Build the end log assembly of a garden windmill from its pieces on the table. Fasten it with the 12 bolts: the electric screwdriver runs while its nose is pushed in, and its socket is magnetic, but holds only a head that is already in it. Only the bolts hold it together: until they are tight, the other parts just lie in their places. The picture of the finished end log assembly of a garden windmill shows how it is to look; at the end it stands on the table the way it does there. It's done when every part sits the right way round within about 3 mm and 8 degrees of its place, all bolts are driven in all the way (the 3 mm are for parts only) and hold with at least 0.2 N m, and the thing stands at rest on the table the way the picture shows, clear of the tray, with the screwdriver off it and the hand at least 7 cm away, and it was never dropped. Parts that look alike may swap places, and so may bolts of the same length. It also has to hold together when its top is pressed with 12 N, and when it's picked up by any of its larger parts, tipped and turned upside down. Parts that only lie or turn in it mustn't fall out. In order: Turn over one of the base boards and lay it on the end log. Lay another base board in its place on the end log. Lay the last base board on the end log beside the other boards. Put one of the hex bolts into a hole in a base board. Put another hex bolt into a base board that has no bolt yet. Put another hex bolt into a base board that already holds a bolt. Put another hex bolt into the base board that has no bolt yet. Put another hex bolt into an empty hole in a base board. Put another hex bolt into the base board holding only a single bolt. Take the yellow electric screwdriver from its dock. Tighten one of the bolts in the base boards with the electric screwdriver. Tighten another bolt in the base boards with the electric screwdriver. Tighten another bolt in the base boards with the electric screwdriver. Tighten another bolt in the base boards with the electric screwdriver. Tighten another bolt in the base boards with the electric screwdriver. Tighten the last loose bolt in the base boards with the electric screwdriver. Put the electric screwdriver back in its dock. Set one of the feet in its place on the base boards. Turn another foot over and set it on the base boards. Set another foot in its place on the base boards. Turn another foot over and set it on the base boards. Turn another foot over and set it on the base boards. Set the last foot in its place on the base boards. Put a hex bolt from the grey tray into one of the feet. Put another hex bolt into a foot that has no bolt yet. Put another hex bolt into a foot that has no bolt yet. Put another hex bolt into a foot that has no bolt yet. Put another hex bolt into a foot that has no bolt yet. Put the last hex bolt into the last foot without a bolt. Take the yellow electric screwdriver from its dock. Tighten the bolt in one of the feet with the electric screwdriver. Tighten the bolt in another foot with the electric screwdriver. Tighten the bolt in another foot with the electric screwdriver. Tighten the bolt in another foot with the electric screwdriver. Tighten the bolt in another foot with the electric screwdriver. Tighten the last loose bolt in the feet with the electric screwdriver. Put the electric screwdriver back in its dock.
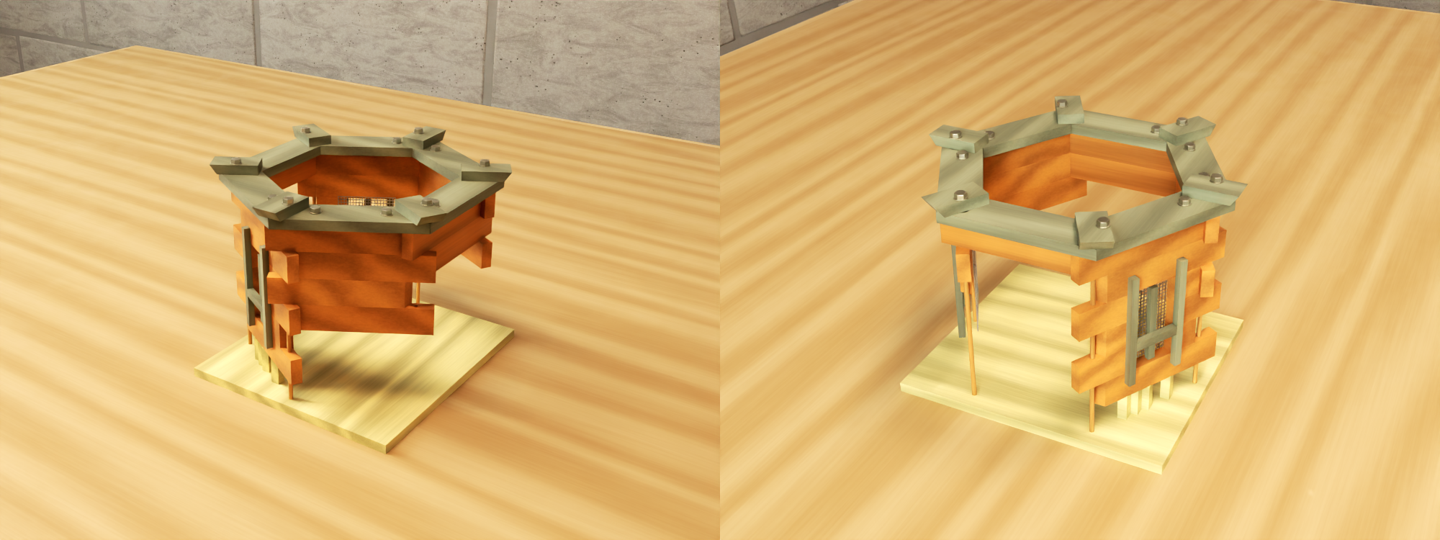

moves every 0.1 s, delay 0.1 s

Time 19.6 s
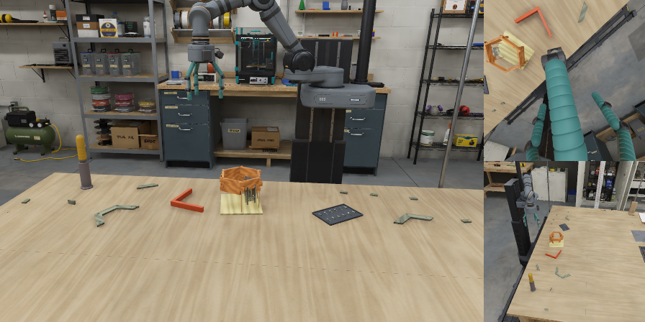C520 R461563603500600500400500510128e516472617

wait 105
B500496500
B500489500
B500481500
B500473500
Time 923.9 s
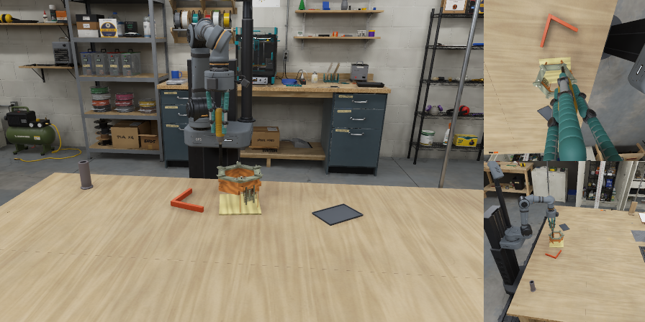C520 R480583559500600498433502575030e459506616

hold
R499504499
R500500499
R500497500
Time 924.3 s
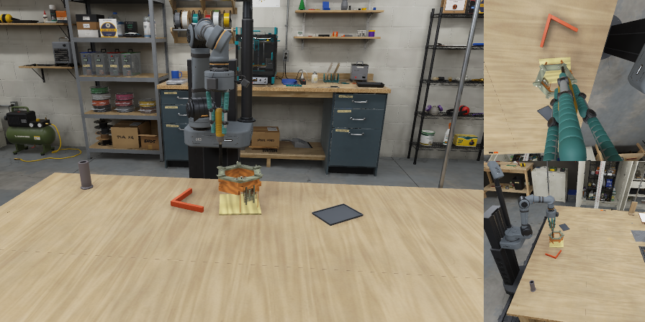C520 R480583559500600498433502575030e459506616

R500497500
R501498500
hold
hold
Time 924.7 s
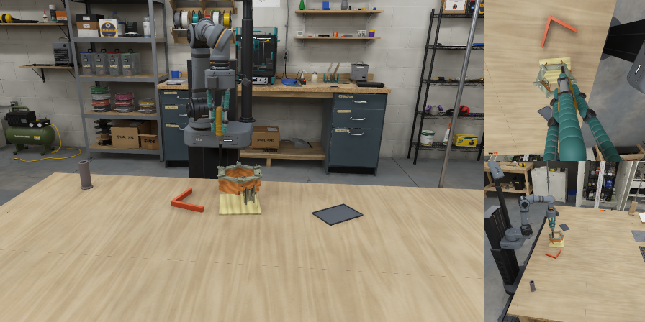C520 R480582559499600498433501575030e460506616

R500499500
hold
R500500500
hold
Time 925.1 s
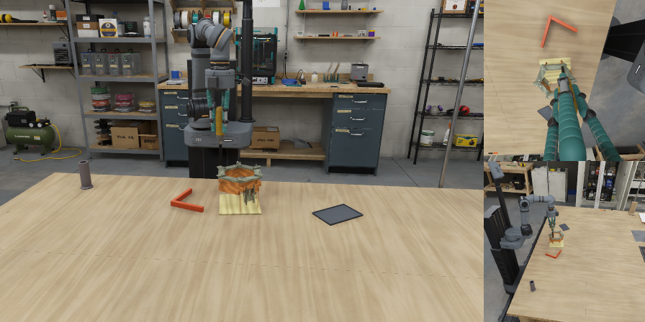C520 R480582559499600498433501575030e460506616

R500501500
hold
hold
hold
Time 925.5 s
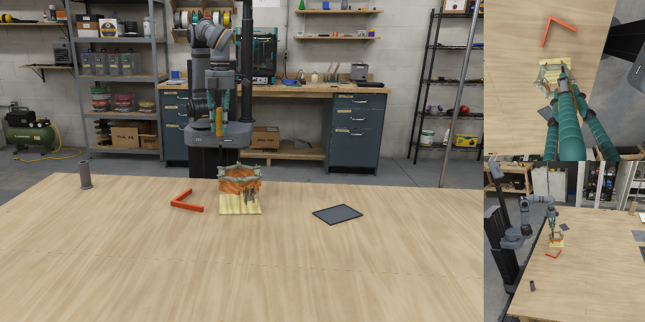C520 R480582559499600498433501575030e460506616

hold
hold
R500500500
R500503500
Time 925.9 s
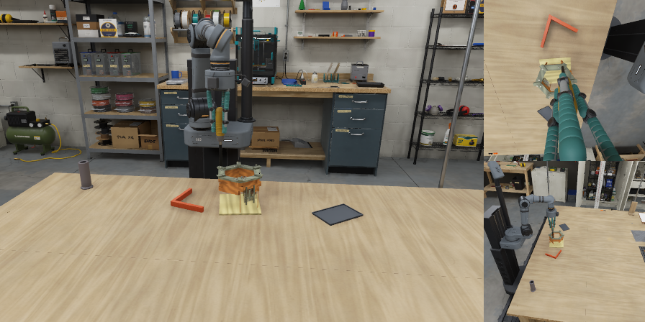C520 R480582559499600498433501575030e460506616

R500505501
R500505501
R500505500
hold
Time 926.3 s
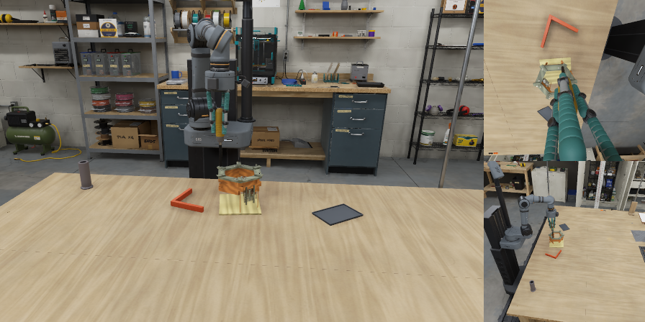C520 R480583559499600497433502575030e460506616

hold
R499504500
hold
hold
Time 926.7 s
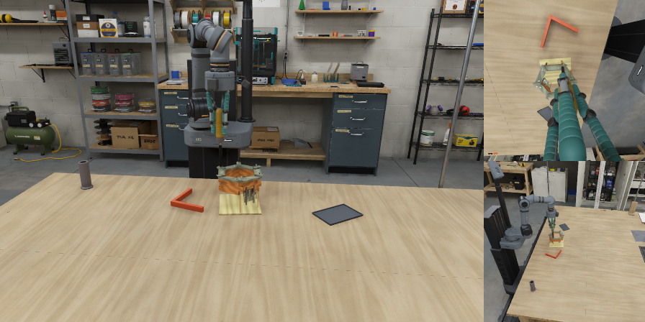C520 R480583559499600497433501575030e460506616

R500504500
R500505500
hold
hold
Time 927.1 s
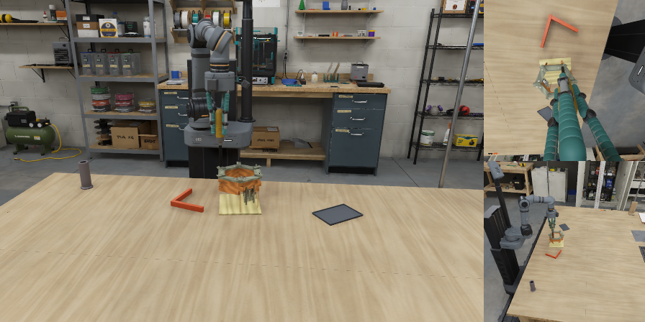C520 R480584559499600497433501575030e460506616

hold
hold
hold
hold
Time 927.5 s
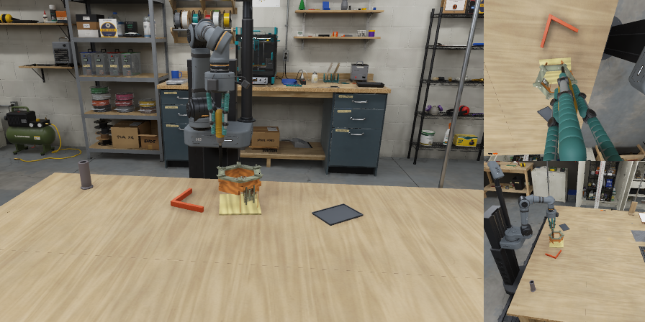C520 R480584559499600497433501575030e460506616

hold
R499504500
R499505500
R499506500
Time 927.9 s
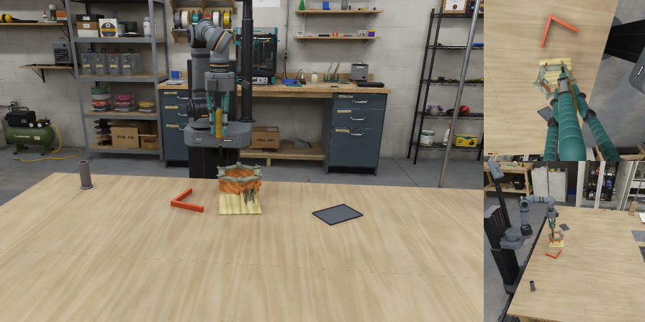C520 R480584559500600497433502574030e460506616

R500507500
hold
R500507499
hold
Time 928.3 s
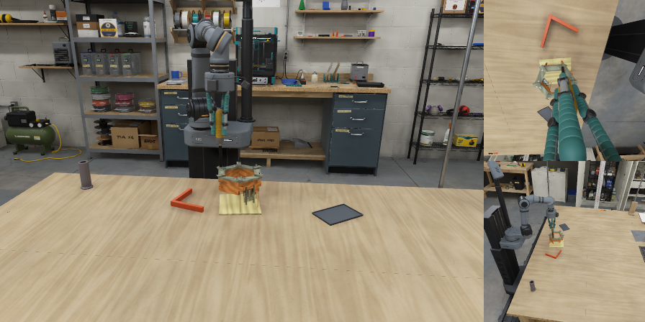C520 R480584559499600497433502575030e460506616

R499508500
hold
hold
R500507499
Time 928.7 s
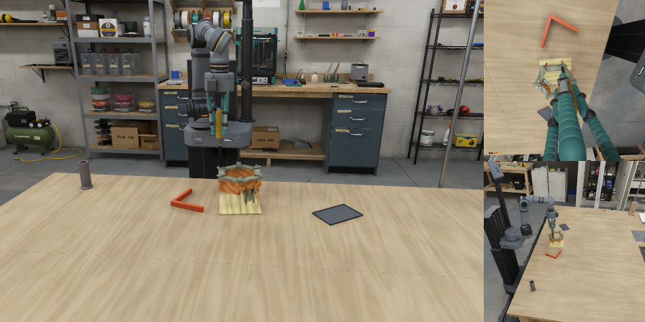C520 R480584559500600497433502575030e459506616

hold
R500508499
hold
hold
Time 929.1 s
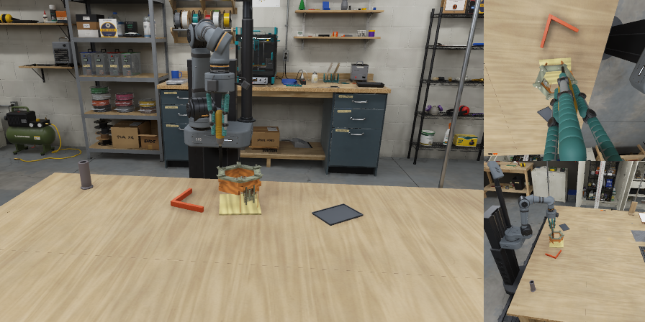C520 R480584559499600497433502575030e460506615

hold
hold
hold
hold
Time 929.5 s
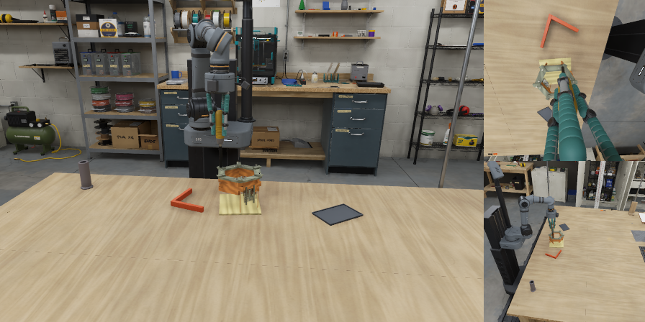C520 R480585559499600497433501575030e460506615

hold
R499508500
hold
hold
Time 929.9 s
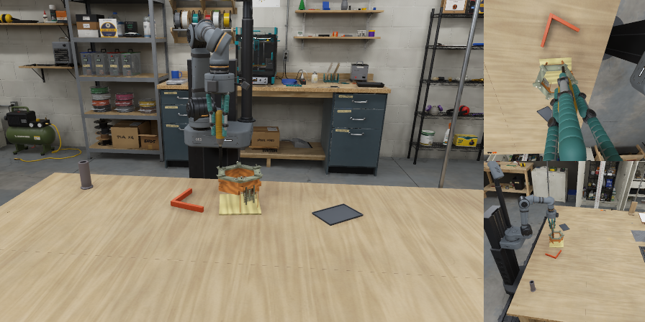C520 R480585559499600497433502574030e459506616

R500506500
R499507499
hold
hold
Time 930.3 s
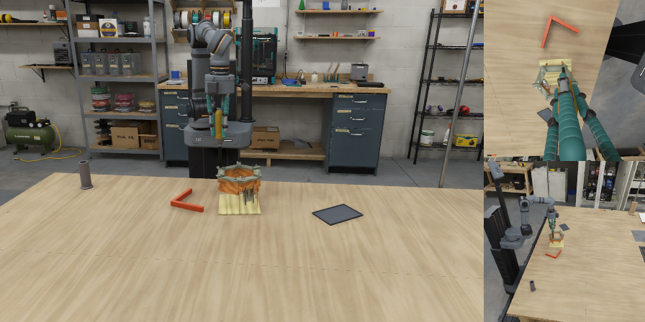C520 R480586559498600497432501574030e460506615

R499504500
hold
hold
R500502500
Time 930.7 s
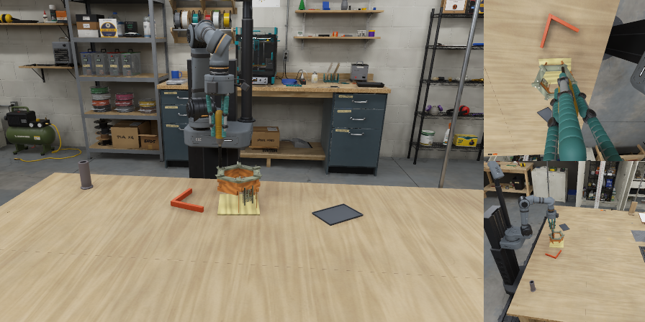C520 R480586559500600497433502575030e459506616

R500499499
R504499501499500504500
R510501503497500509500
R515502506495500514500
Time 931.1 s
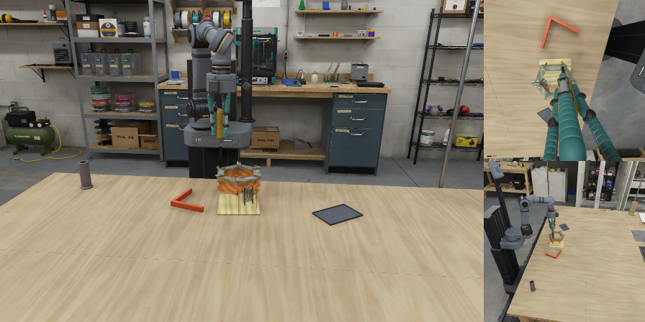C520 R481585559496600496433500575030e460506616

R516503507495500515500
R516504507495500514500
R515505506496500513500
R514505506496500512500
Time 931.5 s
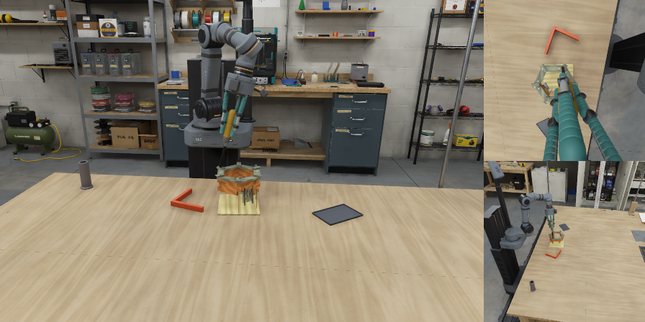C520 R489586562474596488434491575030e470506616

R513505505496500510500
R509503504498500506500
R504500502500500502500
R503497502500500500500
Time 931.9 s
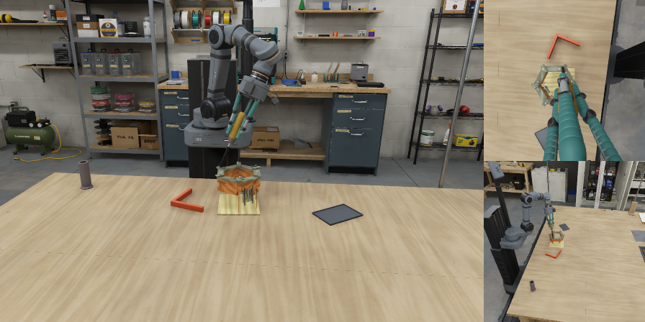C520 R493588564460590484436485576030e480507615

R504496502499500502500
R504491504500502499500
R501485504501504493500
R496484506502506487500
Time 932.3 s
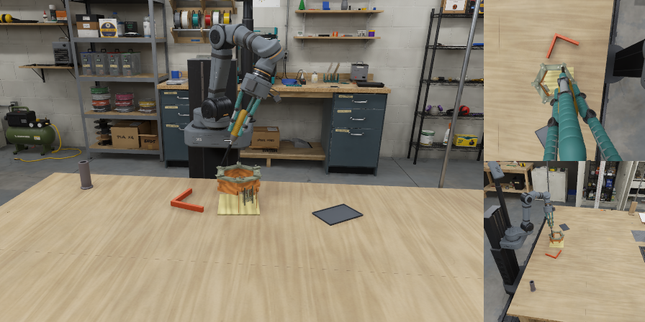C520 R495585565462591485437486577030e481507615

R494487509503508484500
R496490509504509484500
R497493508505509485500
R497495507504507486500
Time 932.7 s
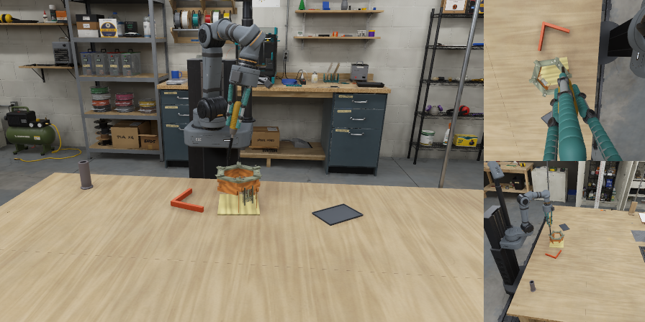C520 R493579569483598492445497583030e471506620

R497496506503506489500
R498498505503505492500
R500501503502503495500
hold
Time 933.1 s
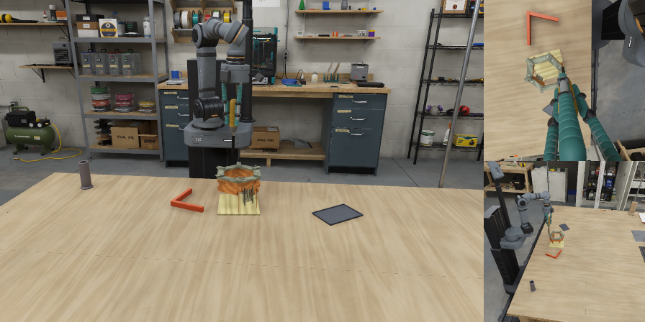C520 R492578571498600498452501588030e464506623

R500500501
R500499501500500500500
hold
hold
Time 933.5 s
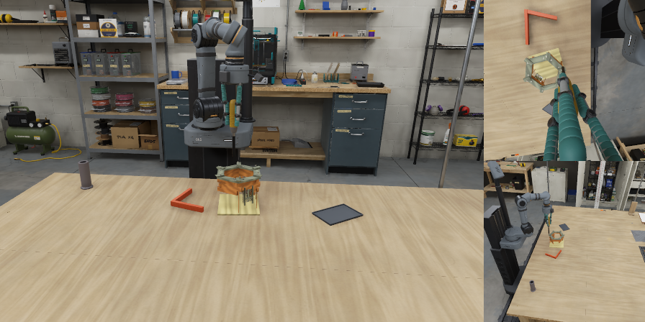C520 R492579571499600498453501588030e463506623

hold
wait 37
R501500500
R503501499
R505502497
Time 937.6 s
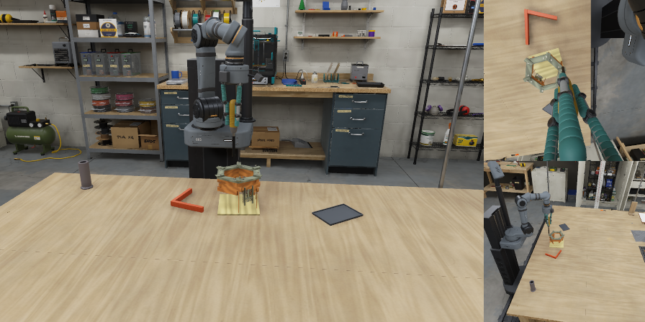C520 R492579571499600498453501588030e463506623

R506503497
R505504497
R504504498499500499500
R503503499
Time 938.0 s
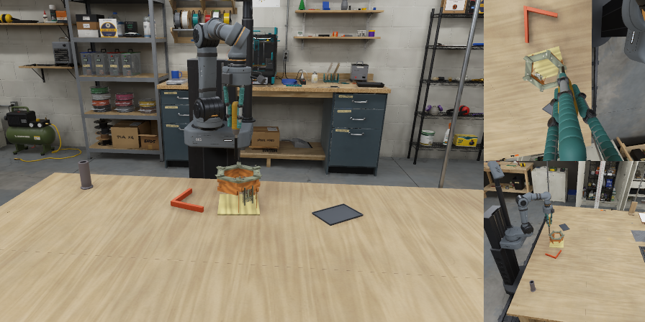C520 R494580570499600498453501588030e465506621

R502502500
R501502500
hold
hold
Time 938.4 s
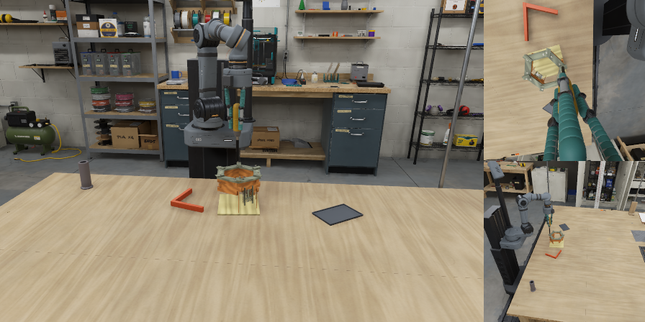C520 R495582569500600498453502588030e465506621

hold
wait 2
R500501501
R500502501501501500500
R500502500
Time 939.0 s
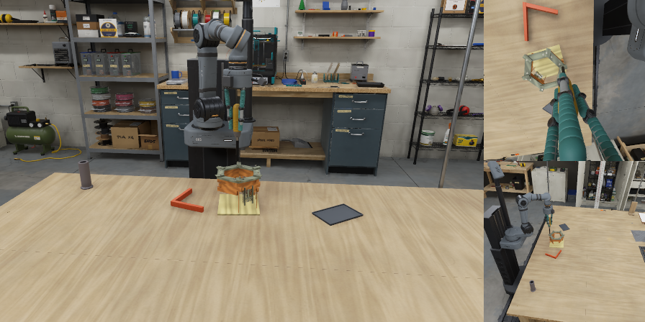C520 R495583570500600498453502588030e465506622

hold
hold
R500500501
hold
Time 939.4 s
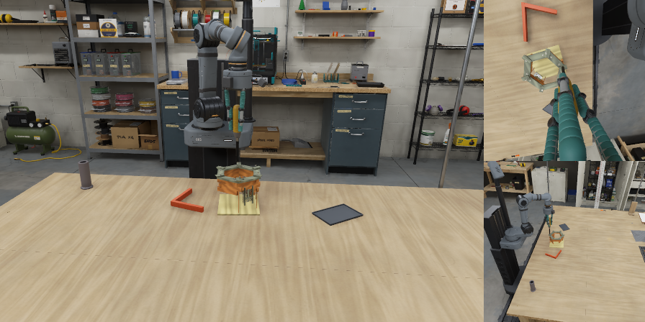C520 R495583569500600498453501589030e465506621

R500500501
hold
hold
hold
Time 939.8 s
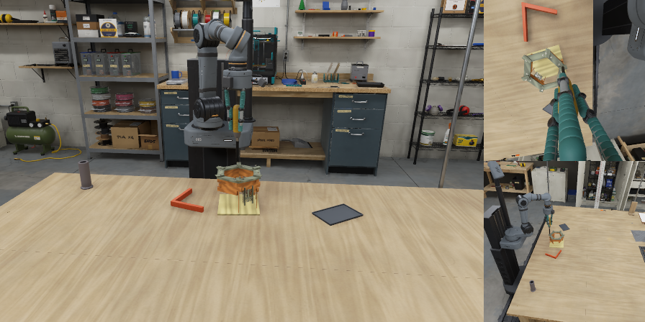C520 R495583570500600498453502588030e465506621

hold
R500501500
R500502500
R500503501
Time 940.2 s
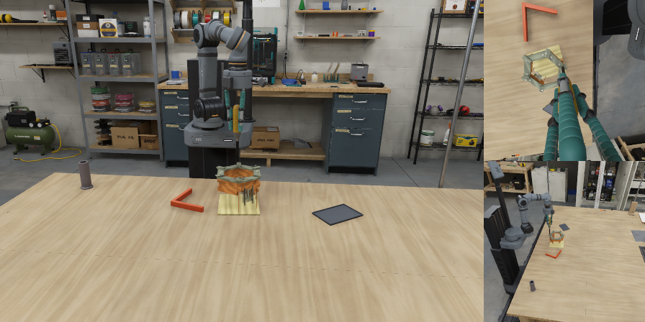C520 R495583569500600498453502588030e465506621

R500504501500500501500
hold
R499503500
R499504500
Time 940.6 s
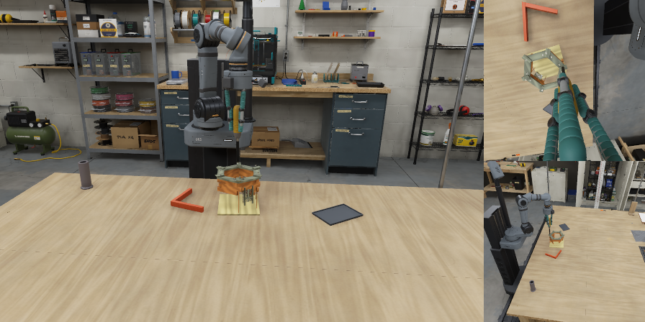C520 R496584569499600497453502588030e465506622

hold
R499504501
R499504500
hold
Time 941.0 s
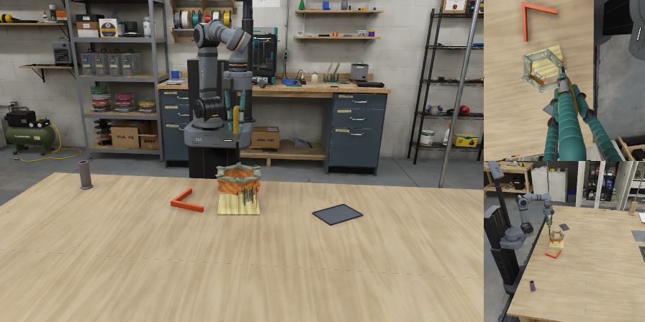C520 R495584570499600497453502588030e465506621

hold
R500504500
hold
R499504500
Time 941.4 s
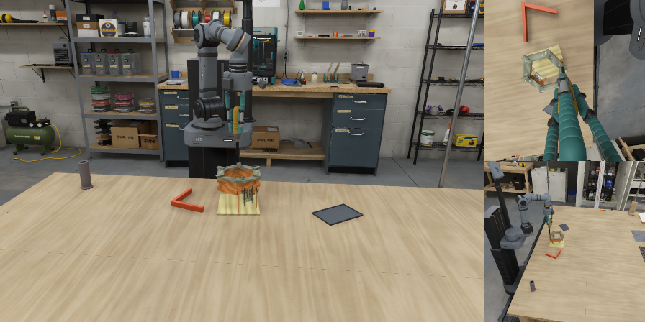C520 R495585570499600497454502589030e465506621

hold
R499504500
hold
hold
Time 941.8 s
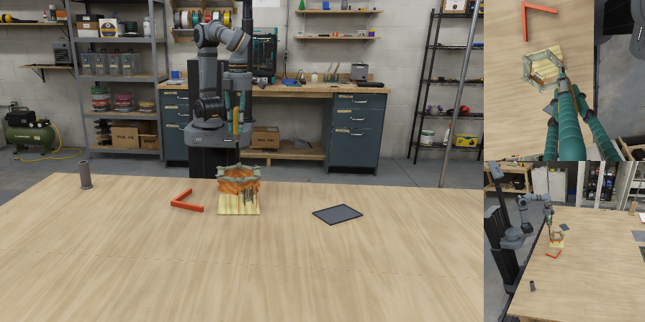C520 R495585570499600497453502588030e465506622

hold
hold
hold
R500505500
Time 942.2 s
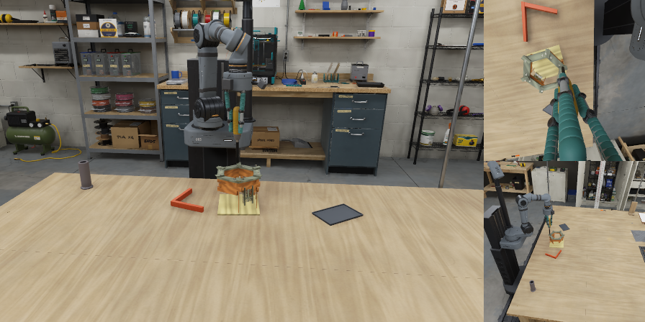C520 R495585570499600497453502588030e465506622

R500506500
R499506500
R499507500
hold
